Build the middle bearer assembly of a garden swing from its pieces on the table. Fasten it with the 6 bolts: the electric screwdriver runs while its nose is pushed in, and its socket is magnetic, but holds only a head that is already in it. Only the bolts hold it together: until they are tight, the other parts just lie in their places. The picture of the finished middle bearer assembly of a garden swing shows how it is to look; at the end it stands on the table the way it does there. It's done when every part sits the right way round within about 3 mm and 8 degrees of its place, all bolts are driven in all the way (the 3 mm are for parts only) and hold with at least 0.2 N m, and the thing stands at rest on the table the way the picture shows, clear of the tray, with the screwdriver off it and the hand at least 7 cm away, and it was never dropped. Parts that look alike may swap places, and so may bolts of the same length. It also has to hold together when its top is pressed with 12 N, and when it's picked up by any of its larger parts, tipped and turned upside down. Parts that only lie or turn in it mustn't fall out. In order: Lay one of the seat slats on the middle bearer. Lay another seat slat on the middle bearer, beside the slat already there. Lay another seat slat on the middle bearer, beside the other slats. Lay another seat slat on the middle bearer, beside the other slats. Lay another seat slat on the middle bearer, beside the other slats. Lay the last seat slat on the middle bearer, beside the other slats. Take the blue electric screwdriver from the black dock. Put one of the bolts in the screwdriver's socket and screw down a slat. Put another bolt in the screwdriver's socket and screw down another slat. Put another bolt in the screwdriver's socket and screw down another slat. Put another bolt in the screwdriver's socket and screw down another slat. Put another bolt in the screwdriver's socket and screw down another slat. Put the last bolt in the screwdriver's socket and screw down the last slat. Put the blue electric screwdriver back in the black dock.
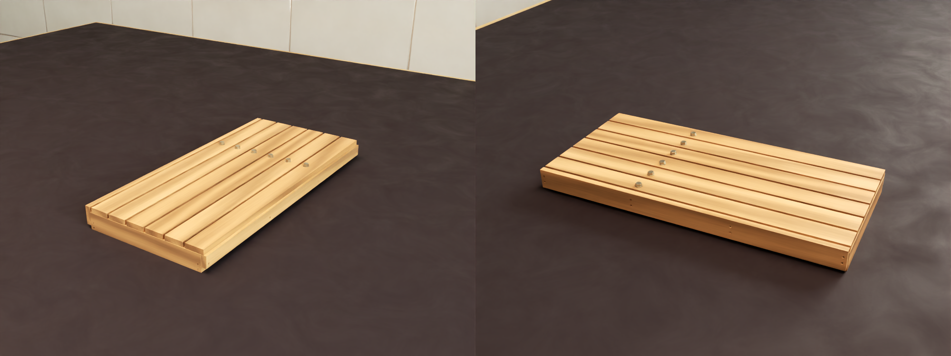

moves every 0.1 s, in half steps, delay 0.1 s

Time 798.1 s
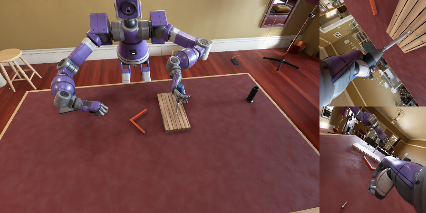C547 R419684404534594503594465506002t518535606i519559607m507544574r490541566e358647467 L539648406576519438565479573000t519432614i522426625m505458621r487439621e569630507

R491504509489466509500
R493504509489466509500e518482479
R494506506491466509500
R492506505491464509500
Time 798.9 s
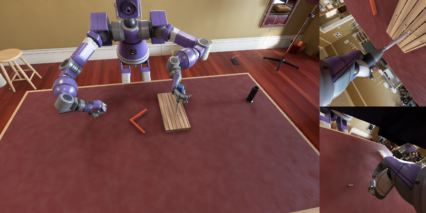C547 R415687407521598502579482558002t518535606i519559607m507544574r490541566e368642458 L539648406576519438565479573000t519432614i522426625m505458621r487439621e569630507

R494508504493464509500
R494508506493464511500
R494506506495464510500
R494508506495462510500
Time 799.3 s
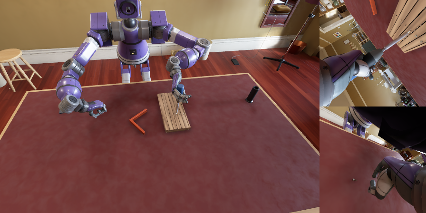C547 R414688408514599501561491579002t518535606i519559607m507544574r490541566e374640455 L539648406576519438565479573000t519432614i522426625m505458621r487439621e569630507

R496508506495464510500e517482487
R494508504497464510500e515474485
R494506504499464508500e517474485 Le502494498
R494506504499466508500e517476489
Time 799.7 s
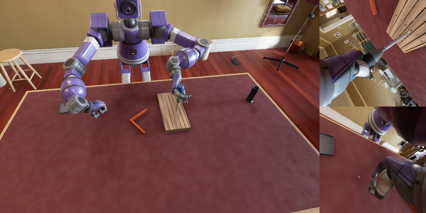C547 R412690410506600500536498593002t518535606i519559607m507544574r490541566e379636452 L539648406576519438565479573000t519432614i522426625m505458621r487439621e569630507

R494506502499472508500
R496506502498480506500
hold
hold
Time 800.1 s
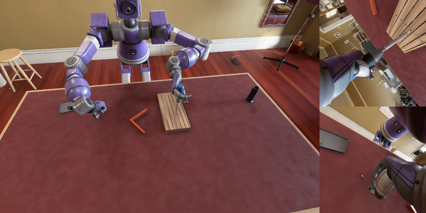C547 R411692410500600500515500599002t518535606i519559607m507544574r490541566e382633450 L539648406576519438565479573000t519432614i522426625m505458621r487439621e569629506

hold
hold
hold
hold
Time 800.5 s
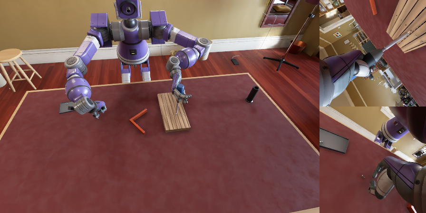C547 R411692410500600500515500599002t518535606i519559607m507544574r490541566e382633450 L539648406576519438565479573000t519432614i522426625m505458621r487439621e569629506

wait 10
Lm500505498
hold
L500500502m500506497
L500502502
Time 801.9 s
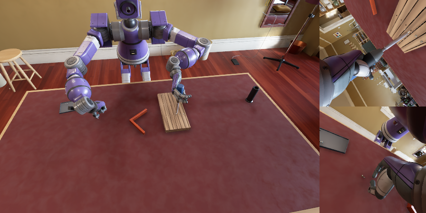C547 R411692410500600500515500599002t518535606i519559607m507544574r490541566e382633450 L539648406576519438565479573000t519432614i522426625m505457622r487439621e569629506

L500504500
hold
L500502500
hold
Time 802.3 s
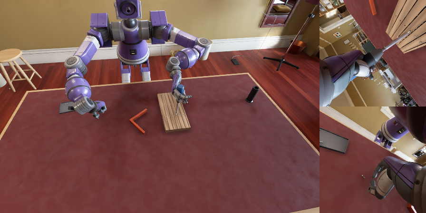C547 R411692410500600500515500599002t518535606i519559607m507544574r490541566e382633450 L539649406576519438565479573000t519432614i522426625m505457621r487439621e569629507

L500502502
L498504500t502476481
hold
hold
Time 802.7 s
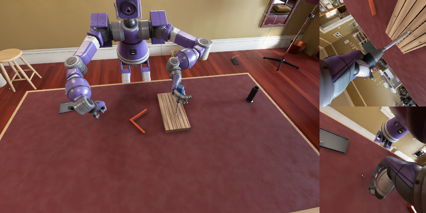C547 R411692410500600500515500599002t518535606i519559607m507544574r490541566e382633450 L539650406576519438565479573000t519432614i522426625m505457621r487439621e569630507

hold
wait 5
L500502500
hold
hold
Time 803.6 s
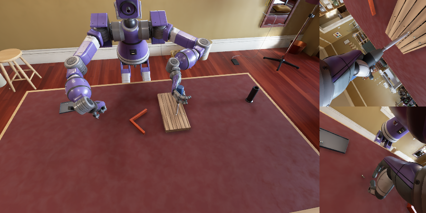C547 R411692410500600500515500599002t518535606i519559607m507544574r490541566e382633450 L539650406576519438565479573000t519432614i522426625m505457621r487439621e569630506

L500500502
Lm500507496
hold
L500498500
Lm500506497
hold
L500500500
L500504500
L500508500
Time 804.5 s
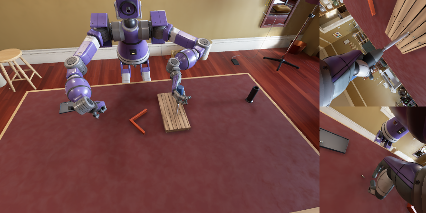C547 R411692410500600500515500599002t518535606i519559607m507544574r490541566e382633450 L539651406576519438565480573000t519432614i522426625m505457621r487439621e569630507

L500508500
L500508500
L500510500
L500512500
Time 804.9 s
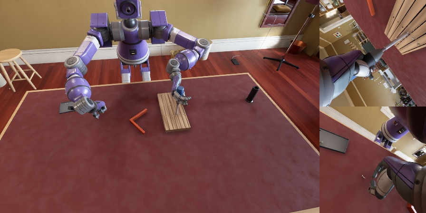C547 R411692410500600500515500599002t518535606i519559607m507544574r490541566e382633450 L539652406576519438565480574000t519432614i522426625m505457621r487439621e569631507

L500512500
L500512500
hold
L500512500
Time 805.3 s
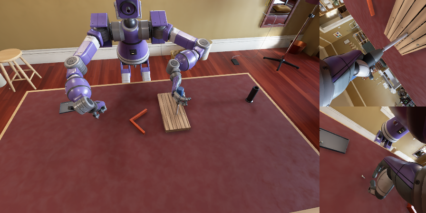C547 R411692410500600500515500599002t518535606i519559607m507544574r490541566e382633450 L539653406576520438565480573000t519432614i522426625m505457621r487439621e569631507

hold
hold
hold
L500510502500498498500
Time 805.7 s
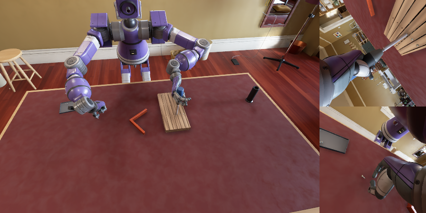C547 R411692410500600500515500599002t518535606i519559607m507544574r490541566e382633450 L539653406576520438565480573000t518432614i522426625m505457621r487439621e569631507

hold
L498510500
hold
L500512500i499510499
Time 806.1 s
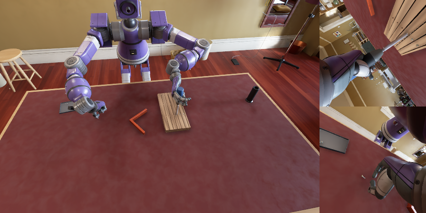C547 R411692410500600500515500599002t518535606i519559607m507544574r490541566e382633450 L539653406577520439564480574000t518432614i522426625m505457621r487439621e568631506

hold
L498510502
L500510502
hold
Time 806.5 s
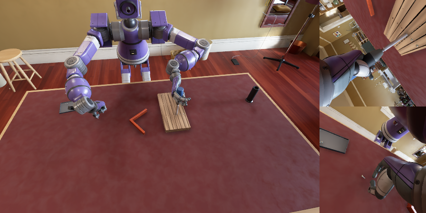C547 R411692410500600500515500599002t518535606i519559607m507544574r490541566e382633450 L539653406577520439564480574000t518432614i521426625m505457621r487439621e568631506

L500512500
hold
hold
hold
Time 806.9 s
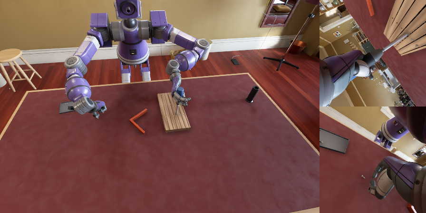C547 R411692410500600500515500599002t518535606i519559607m507544574r490541566e382633450 L539653406577520439564480574000t518432614i521426625m505457621r487439621e568631507

L498510500
hold
hold
L500510500
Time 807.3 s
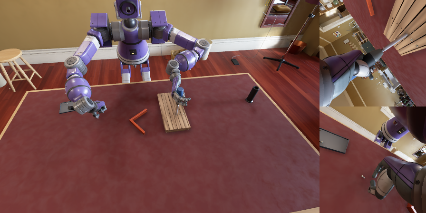C547 R411692410500600500515500599002t518535606i519559607m507544574r490541566e382633450 L539653406577520439564480574000t518432614i521426625m505457621r487439621e568632506

hold
hold
L498510502
hold
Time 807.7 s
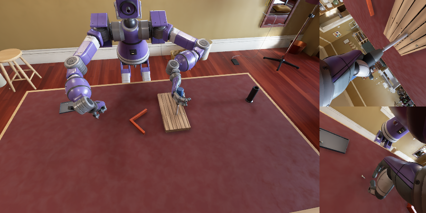C547 R411692410500600500515500599002t518535606i519559607m507544574r490541566e382633450 L539654406577520439564480574000t518432614i521426625m505457621r487439621e568632506

Lt503476482
hold
hold
L500512500t504475481
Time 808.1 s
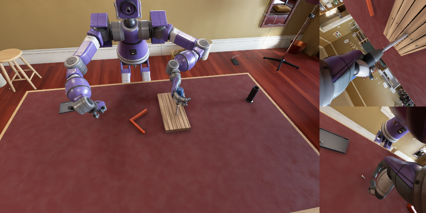C547 R411692410500600500515500599002t518535606i519559607m507544574r490541566e382633450 L539654406577520439564480574000t518433615i521426625m505457621r487439621e568632506

hold
hold
Lt503475480
hold
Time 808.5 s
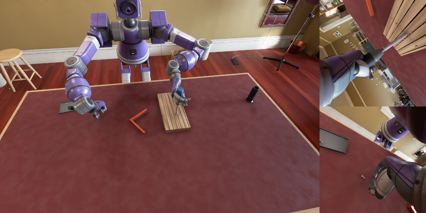C547 R411692410500600500515500599002t518535606i519559607m507544574r490541566e382633450 L539654406577520439564480574000t518433615i521426625m505457621r487439621e568632506

hold
hold
L500510502
hold
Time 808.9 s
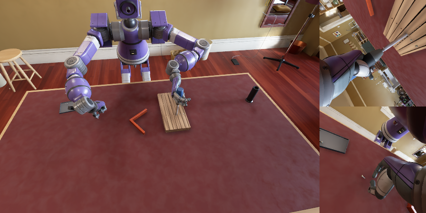C547 R411692410500600500515500599002t518535606i519559607m507544574r490541566e382633450 L539654406577520439564480574000t518433615i521426625m505457621r487439621e568632506

hold
L498512500
hold
hold
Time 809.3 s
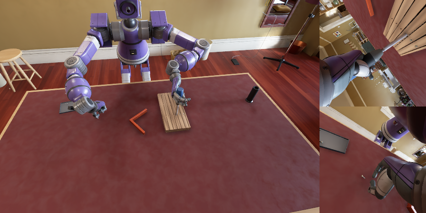C547 R411692410500600500515500599002t518535606i519559607m507544574r490541566e382633450 L539654406577520439564480574000t518433615i521426625m505457621r487439621e568632507

L500510502
hold
hold
hold
hold
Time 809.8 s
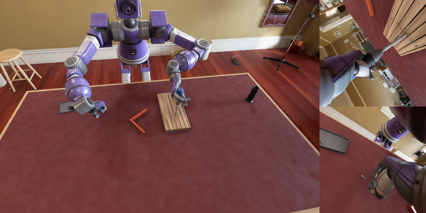C547 R411692410500600500515500599002t518535606i519559607m507544574r490541566e382633450 L539654406577520439564480574000t518433615i521426625m505457621r487439621e568632507

hold
hold
hold
hold
hold
hold
hold
hold
Lt503476482
hold
hold
Lt504475481
Lt504475480
hold
Li500510499
Lt503476481
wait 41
L500508500
L500502500
L502498502498500502500
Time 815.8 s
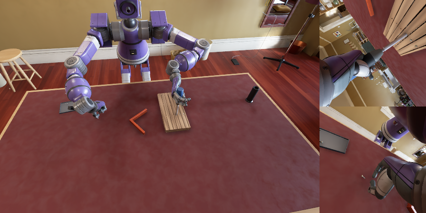C547 R411692410500600500515500599002t518535606i519559607m507544574r490541566e382633450 L539654406577520439564480574000t519433615i521426625m505457621r487439621e568632507

L507500508494500506500
L513502515489500511500
L520504525481500515500
L522506530477500518500
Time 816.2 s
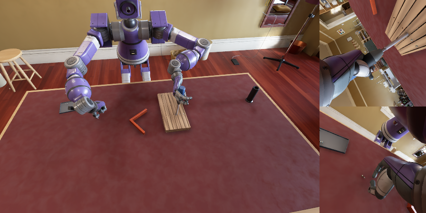C547 R411692410500600500515500599002t518535606i519559607m507544574r490541566e382633450 L541653408575521438565489575000t519433615i521426625m505457621r487439621e570632510

L525508534475500520500
L526512532478500522500
L526514532478500522500
L518506525481500517500
